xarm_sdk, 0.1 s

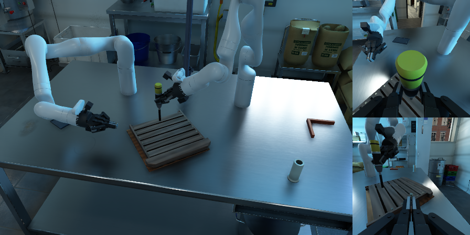R 519 -243 126, 0 99 -12, 100 0 0, 2. L 381 -51 199, -17 -79 -59, -98 21 0, 31. Camera 1415 219 914, -78 -15 -61, -19 98 0
right.set_servo_cartesian([519.5, -242.6, 125.9, -177.7, -83.3, 87.7])
right.set_gripper_position(16)
left.set_servo_cartesian([381.1, -50.7, 199.2, -179.8, -54.1, -102.3])
left.set_gripper_position(312)

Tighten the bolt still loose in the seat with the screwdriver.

right.set_servo_cartesian([519.5, -242.5, 126.0, -177.7, -83.3, 87.7])
right.set_gripper_position(0)
left.set_servo_cartesian([351.6, -9.8, 196.8, -180.2, -54.2, -110.3])
left.set_gripper_position(4)
